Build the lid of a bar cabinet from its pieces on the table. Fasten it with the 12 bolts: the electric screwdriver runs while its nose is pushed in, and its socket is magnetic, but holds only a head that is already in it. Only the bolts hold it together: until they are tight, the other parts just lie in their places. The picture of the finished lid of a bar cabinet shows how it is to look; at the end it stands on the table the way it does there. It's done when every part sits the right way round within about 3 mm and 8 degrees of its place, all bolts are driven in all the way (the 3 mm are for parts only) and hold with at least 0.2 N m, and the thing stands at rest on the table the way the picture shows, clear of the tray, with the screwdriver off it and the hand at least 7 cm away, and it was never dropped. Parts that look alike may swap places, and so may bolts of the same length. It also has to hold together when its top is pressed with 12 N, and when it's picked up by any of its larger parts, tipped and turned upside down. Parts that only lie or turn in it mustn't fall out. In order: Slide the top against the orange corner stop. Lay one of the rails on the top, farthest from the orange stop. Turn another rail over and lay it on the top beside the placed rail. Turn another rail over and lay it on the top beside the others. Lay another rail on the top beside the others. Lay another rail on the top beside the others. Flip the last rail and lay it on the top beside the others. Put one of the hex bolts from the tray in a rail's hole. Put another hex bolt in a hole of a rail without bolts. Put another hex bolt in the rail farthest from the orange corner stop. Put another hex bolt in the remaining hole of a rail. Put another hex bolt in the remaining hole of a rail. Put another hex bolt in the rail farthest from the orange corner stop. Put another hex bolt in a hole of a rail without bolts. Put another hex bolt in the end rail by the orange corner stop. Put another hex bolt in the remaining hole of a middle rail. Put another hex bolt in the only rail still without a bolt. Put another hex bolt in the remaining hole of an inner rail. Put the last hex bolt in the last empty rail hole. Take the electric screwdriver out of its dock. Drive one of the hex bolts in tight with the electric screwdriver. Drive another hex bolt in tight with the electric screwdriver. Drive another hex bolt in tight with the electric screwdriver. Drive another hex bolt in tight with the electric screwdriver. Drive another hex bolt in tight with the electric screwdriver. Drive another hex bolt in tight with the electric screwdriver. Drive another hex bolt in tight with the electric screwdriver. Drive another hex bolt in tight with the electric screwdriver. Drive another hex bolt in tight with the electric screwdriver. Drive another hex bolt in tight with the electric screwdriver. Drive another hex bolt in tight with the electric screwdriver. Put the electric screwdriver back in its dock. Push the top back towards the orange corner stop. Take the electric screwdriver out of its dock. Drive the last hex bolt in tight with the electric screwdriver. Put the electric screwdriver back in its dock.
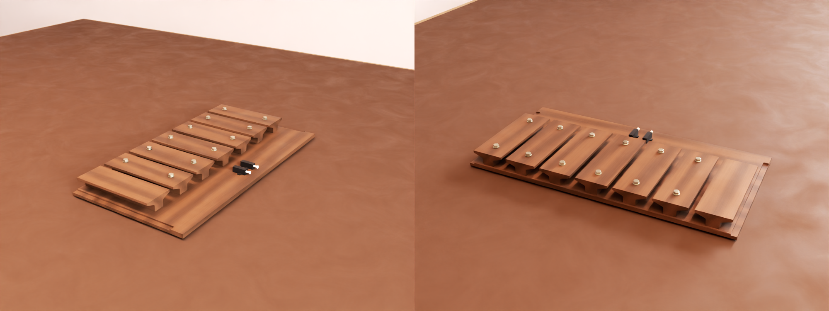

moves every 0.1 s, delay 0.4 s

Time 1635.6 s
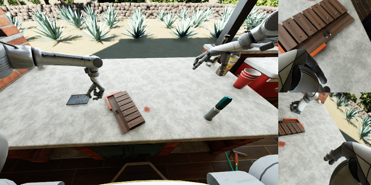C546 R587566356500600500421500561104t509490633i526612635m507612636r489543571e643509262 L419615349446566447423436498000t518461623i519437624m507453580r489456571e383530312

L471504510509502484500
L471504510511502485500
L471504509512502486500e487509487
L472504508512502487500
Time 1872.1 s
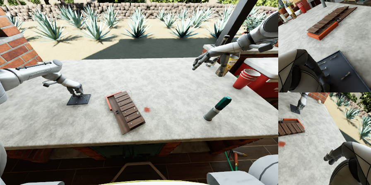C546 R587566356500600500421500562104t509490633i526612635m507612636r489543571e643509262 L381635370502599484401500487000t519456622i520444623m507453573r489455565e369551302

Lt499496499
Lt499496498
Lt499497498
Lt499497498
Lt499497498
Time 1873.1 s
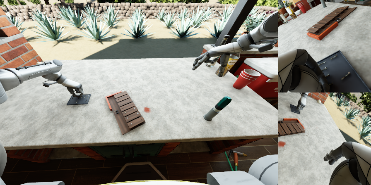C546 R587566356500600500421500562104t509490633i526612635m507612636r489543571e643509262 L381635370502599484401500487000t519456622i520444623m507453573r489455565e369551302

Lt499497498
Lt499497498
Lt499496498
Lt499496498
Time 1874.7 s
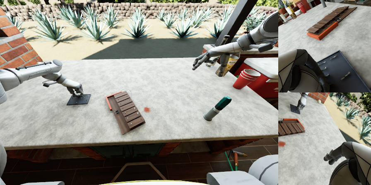C546 R587566356500600500421500562104t509490633i526612635m507612636r489543571e643509262 L381635370502599484401500487000t519455622i520444623m507453573r489455565e369551302

Lt499496499
Lt499496498
Lt499497498
Lt499497498
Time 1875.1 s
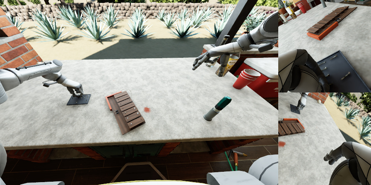C546 R587566356500600500421500562104t509490633i526612635m507612636r489543571e643509262 L381635370502599484401500487000t519456622i520444623m507453573r489455565e369551302

Lt499496498
Lt499496498
Lt499496498
Lt499496498
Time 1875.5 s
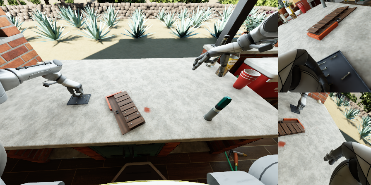C546 R587566356500600500421500562104t509490633i526612635m507612636r489543571e643509262 L381635370502599484401500487000t519456622i520444623m507453573r489455565e369551302

Lt499496499
Lt499496499
Lt499496498
Lt499497498
Lt499497498
Lt499497498
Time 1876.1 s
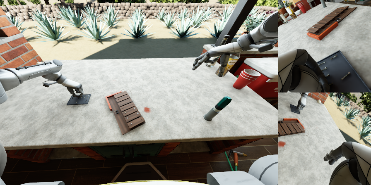C546 R587566356500600500421500562104t509490633i526612635m507612636r489543571e643509262 L381635370502599484401500487000t519456622i520444623m507453573r489455565e369551302

Lt499496498
Lt499496498
Lt499496499
Lt499496499
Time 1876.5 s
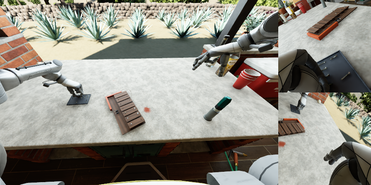C546 R587566356500600500421500562104t509490633i526612635m507612636r489543571e643509262 L381635370502599484401500487000t519456622i520444623m507453573r489455565e369551302

Lt499496498
Lt499497498
Lt499497498
Lt499496498
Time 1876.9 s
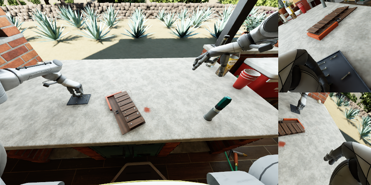C546 R587566356500600500421500562104t509490633i526612635m507612636r489543571e643509262 L381635370502599484401500487000t519456622i520444623m507453573r489455565e369551302

Lt499496498
Lt499496499
Lt499496499
Lt499496498
Lt499497498
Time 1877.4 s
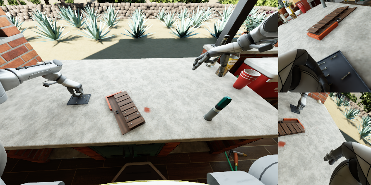C546 R587566356500600500421500562104t509490633i526612635m507612636r489543571e643509262 L381635370502599484401500487000t519456622i520444623m507453573r489455565e369551302

Lt499497498
Lt499497498
Lt499496498
Lt499496499
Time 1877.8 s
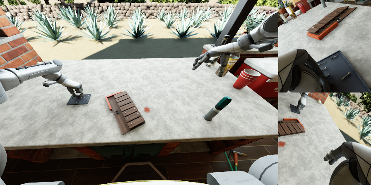C546 R587566356500600500421500562104t509490633i526612635m507612636r489543571e643509262 L381635370502599484401500487000t519455622i520444623m507453573r489455565e369551302

Lt499496499
Lt499496498
Lt499497498
Lt499497498
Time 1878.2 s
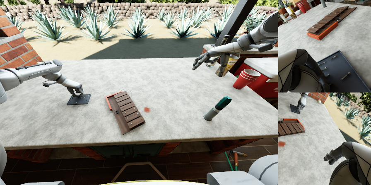C546 R587566356500600500421500562104t509490633i526612635m507612636r489543571e643509262 L381635370502599484401500487000t519456622i520444623m507453573r489455565e369551302

Lt499496498
Lt499496499
Lt499496499
Lt499496498
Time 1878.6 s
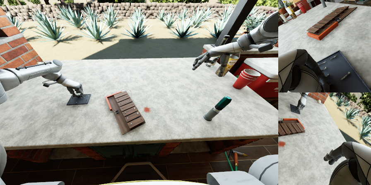C546 R587566356500600500421500562104t509490633i526612635m507612636r489543571e643509262 L381635370502599484401500487000t519456622i520444623m507453573r489455565e369551302

Lt499497498
Lt499497498
Lt499497498
Lt499497499
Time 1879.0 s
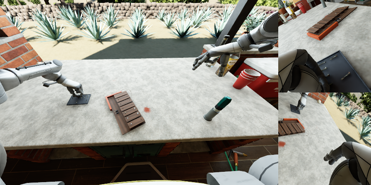C546 R587566356500600500421500562104t509490633i526612635m507612636r489543571e643509262 L381635370502599484401500487000t519455622i520444623m507453573r489455565e369551302

L500495498t499497499
L501490498499500501500t499497499m500500501r500500501
L504483498498500502500t499498499i500501499
L509478497497501504500t499498499r500501501
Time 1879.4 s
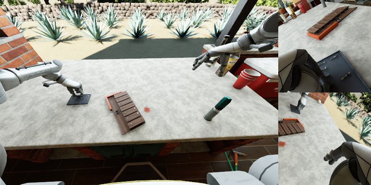C546 R587566356500600500421500562104t509490633i526612635m507612636r489543571e643509262 L381635370502599484401500487000t519456622i520444623m507453573r489455565e369551302

L516480494494501507500t499498499m500500501r500501501
L523484492491501510500t499498499m500500502
L529486490490501513500t499498499r500500501e513480512
Re499502503 L532487489489501515500t499498499
